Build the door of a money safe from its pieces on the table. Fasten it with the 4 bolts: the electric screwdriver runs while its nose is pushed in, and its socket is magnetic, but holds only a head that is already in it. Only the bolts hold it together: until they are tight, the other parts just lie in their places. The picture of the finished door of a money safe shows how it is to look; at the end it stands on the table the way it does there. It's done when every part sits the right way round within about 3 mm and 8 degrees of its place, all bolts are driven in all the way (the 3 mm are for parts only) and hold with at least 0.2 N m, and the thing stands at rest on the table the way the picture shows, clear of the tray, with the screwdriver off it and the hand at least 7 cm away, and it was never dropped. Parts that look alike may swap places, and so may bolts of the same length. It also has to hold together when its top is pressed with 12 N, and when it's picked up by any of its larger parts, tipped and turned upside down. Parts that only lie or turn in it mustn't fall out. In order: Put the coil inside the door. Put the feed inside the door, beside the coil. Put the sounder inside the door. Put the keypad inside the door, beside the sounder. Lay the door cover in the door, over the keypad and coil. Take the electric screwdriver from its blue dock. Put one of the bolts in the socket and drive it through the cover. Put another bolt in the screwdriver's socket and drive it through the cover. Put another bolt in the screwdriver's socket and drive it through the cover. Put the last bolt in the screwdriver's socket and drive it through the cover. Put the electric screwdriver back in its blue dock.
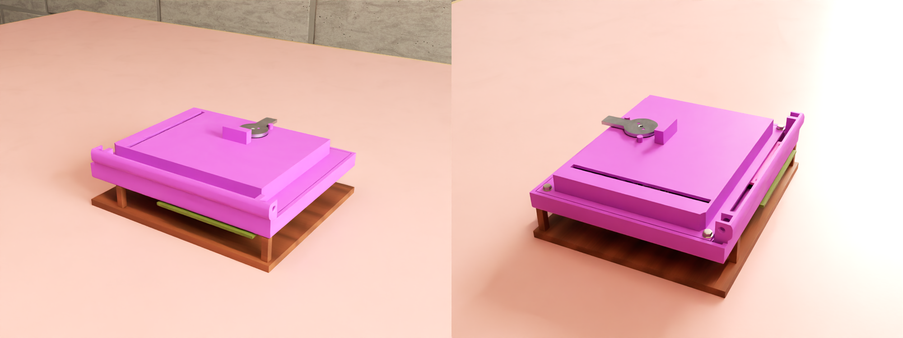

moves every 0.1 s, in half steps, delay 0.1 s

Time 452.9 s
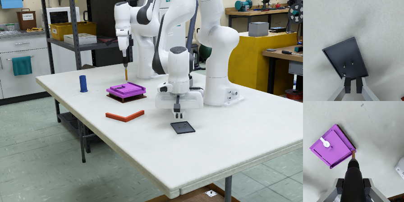C518 R455591729501600499503501600034e504482821 L521633581500600501401500516010e545490639

hold
hold
hold
hold
hold
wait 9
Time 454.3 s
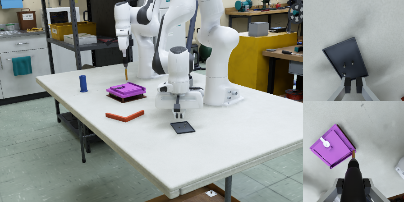C518 R455591729501600499503501600034e504482821 L521633581500600501401500516010e545490639

hold
hold
hold
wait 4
R498502499
R498506499
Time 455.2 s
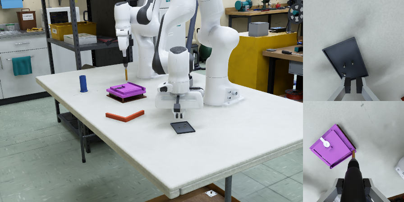C518 R455591729501600499503501600034e504482821 L521633581500600501401500516010e545490639

R498510499
R498512499
R500512500
R500510500
R500506500
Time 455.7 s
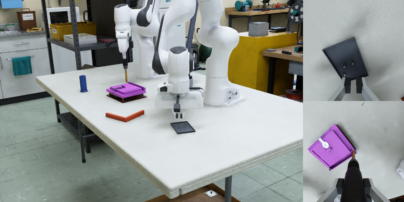C518 R455594729501600499503501600034e502481818 L521633581500600501401500516010e545490639

R500506500
R500504500
R502502501
R502502501
hold
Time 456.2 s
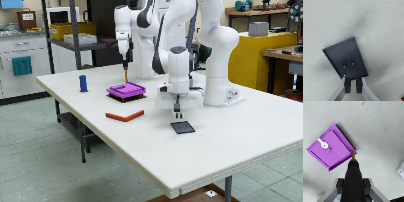C518 R455595729501600499503501600034e501481818 L521633581500600501401500516010e545490639

R502500501
R501500503
hold
R497500501
hold
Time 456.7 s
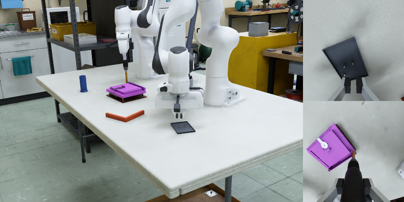C518 R455596729501600499502501600034e502481818 L521633581500600501401500516010e545490639

R499500497
hold
R502502497
hold
R500498500500500500500
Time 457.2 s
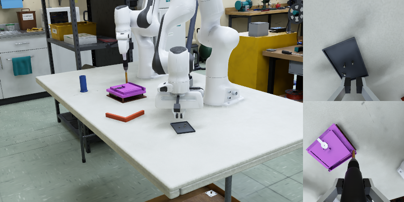C518 R455596729501600500503500600034e501481817 L521633581500600501401500516010e545490639

R500500500
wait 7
R500498500
R503490499
R503480499
R501474498
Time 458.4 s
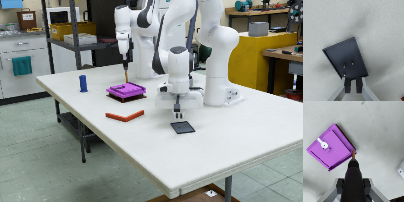C518 R456594729501600500503500600034e502481818 L521633581500600501401500516010e545490639

R500476500
hold
hold
R500498500
hold
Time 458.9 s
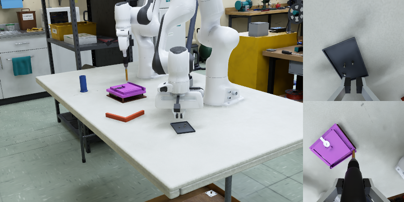C518 R456591729501600500503500600034e504482820 L521633581500600501401500516010e545490639

hold
hold
hold
hold
hold
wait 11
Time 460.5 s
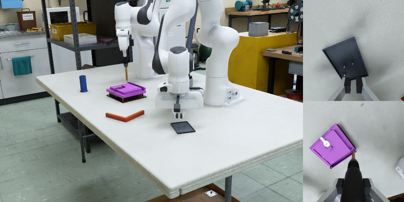C518 R456591729501600500503500600034e504482820 L521633581500600501401500516010e545490639

hold
hold
hold
hold
hold
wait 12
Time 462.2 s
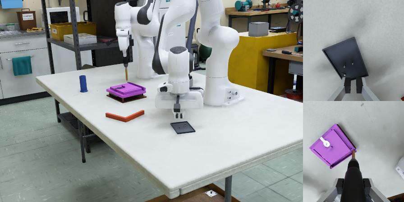C518 R456591729501600500503500600034e504482820 L521633581500600501401500516010e545490639

hold
hold
hold
hold
hold
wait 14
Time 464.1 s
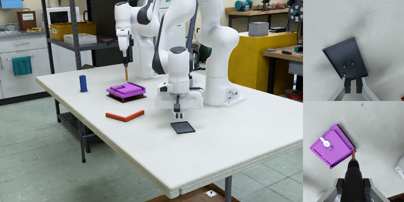C518 R456591729501600500503500600034e504482820 L521633581500600501401500516010e545490639

hold
hold
hold
hold
hold
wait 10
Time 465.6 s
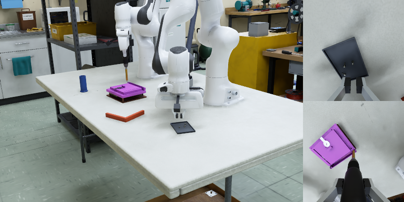C518 R456591729501600500503500600034e504482820 L521633581500600501401500516010e545490639

hold
hold
hold
hold
hold
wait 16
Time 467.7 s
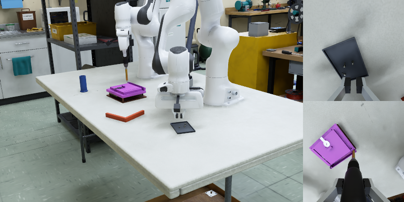C518 R456591729501600500503500600034e504482820 L521633581500600501401500516010e545490639

hold
hold
hold
hold
hold
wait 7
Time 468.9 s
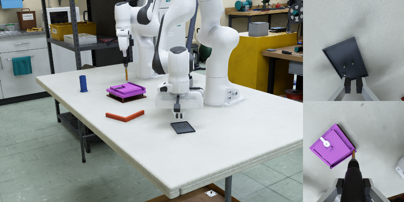C518 R456591729501600500503500600034e504482820 L521633581500600501401500516010e545490639

hold
hold
hold
hold
hold
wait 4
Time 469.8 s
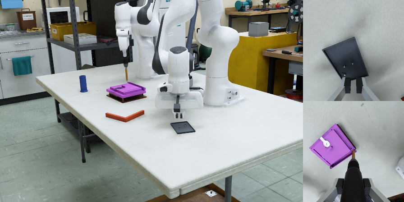C518 R456591729501600500503500600034e504482820 L521633581500600501401500516010e545490639

R499500497
R498504496
R498508496
R499510497
R501510498
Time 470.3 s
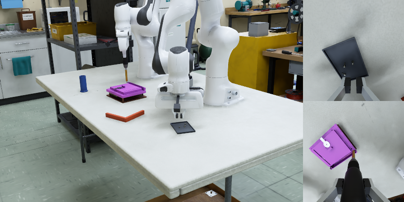C518 R455592728501600500503500600034e503481819 L521633581500600501401500516010e545490639

R500510500
R499508502
R499506502
R502504501
R503504502
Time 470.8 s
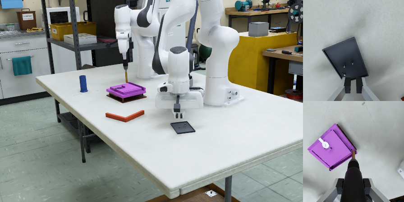C518 R455595728501600500503500600034e501481817 L521633581500600501401500516010e545490639

R503504502
R504502500
R504500500
R501500503
R500500500
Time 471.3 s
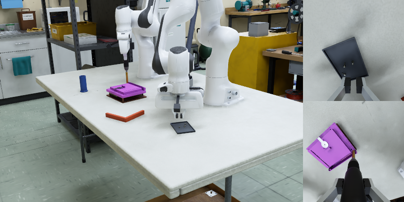C518 R456596728500600500503500600034e501481817 L521633581500600501401500516010e545490639

hold
hold
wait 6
R499490502
R499480502
R498474499
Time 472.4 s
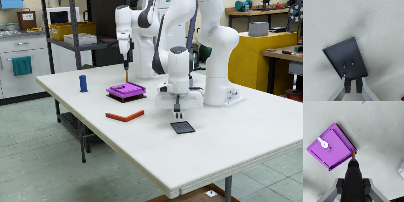C518 R456595728501600500503500600034e501481818 L521633581500600501401500516010e545490639

R498478499
R498486499
R500494500
hold
hold
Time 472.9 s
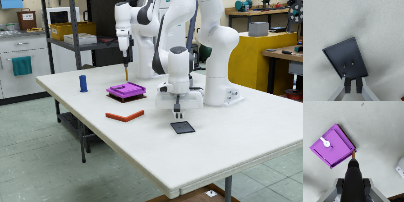C518 R456591728501600500503500600034e503482820 L521633581500600501401500516010e545490639

hold
hold
hold
hold
hold
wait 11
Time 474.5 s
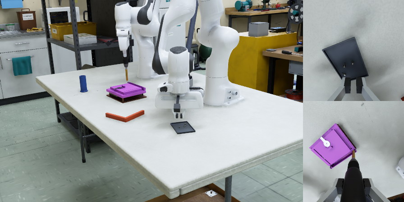C518 R456591728501600500503500600034e503482820 L521633581500600501401500516010e545490639

hold
hold
hold
hold
hold
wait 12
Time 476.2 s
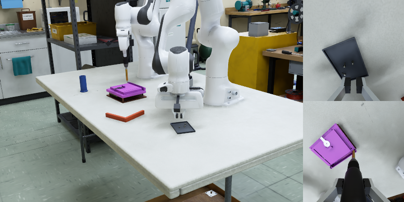C518 R456591728501600500503500600034e503482820 L521633581500600501401500516010e545490639

hold
hold
hold
hold
hold
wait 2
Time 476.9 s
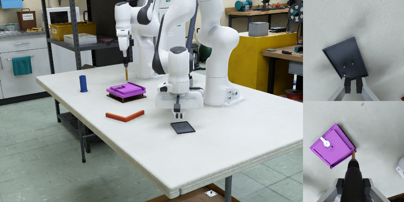C518 R456591728501600500503500600034e503482820 L521633581500600501401500516010e545490639

hold
hold
hold
hold
hold
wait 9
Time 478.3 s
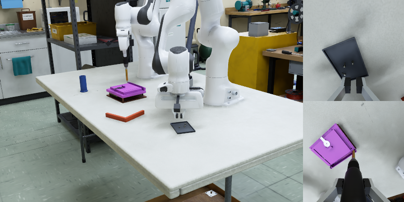C518 R456591728501600500503500600034e503482820 L521633581500600501401500516010e545490639

hold
hold
hold
hold
hold
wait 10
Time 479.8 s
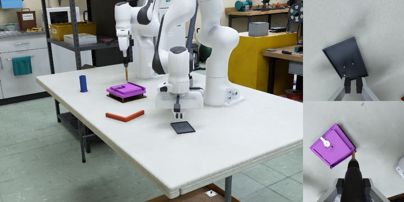C518 R456591728501600500503500600034e503482820 L521633581500600501401500516010e545490639

hold
hold
hold
hold
hold
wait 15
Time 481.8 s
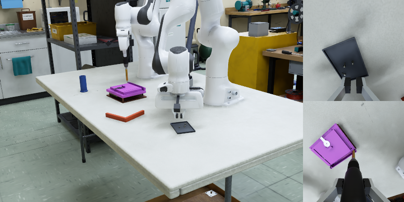C518 R456591728501600500503500600034e503482820 L521633581500600501401500516010e545490639

hold
hold
hold
hold
hold
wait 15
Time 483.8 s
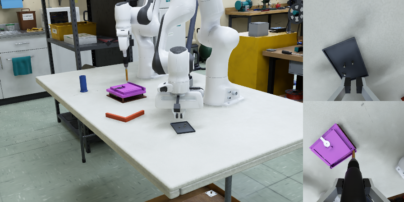C518 R456591728501600500503500600034e503482820 L521633581500600501401500516010e545490639

hold
hold
hold
hold
hold
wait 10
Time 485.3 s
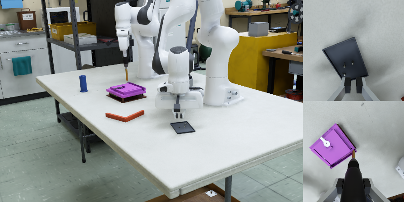C518 R456591728501600500503500600034e503482820 L521633581500600501401500516010e545490639

hold
hold
hold
hold
hold
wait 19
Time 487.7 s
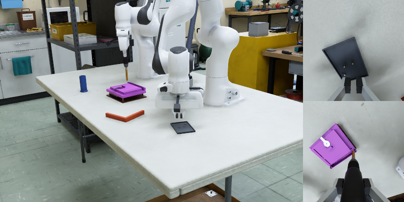C518 R456591728501600500503500600034e503482820 L521633581500600501401500516010e545490639

hold
hold
hold
hold
hold
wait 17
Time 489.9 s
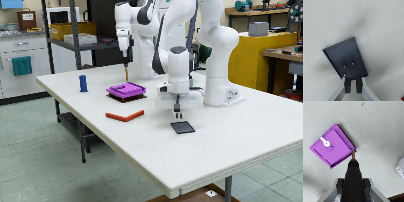C518 R456591728501600500503500600034e503482820 L521633581500600501401500516010e545490639

hold
hold
hold
hold
hold
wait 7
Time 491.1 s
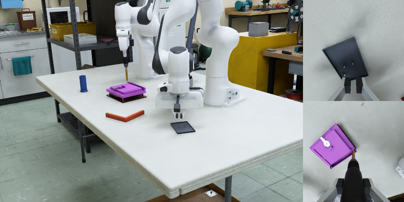C518 R456591728501600500503500600034e503482820 L521633581500600501401500516010e545490639

hold
hold
hold
hold
hold
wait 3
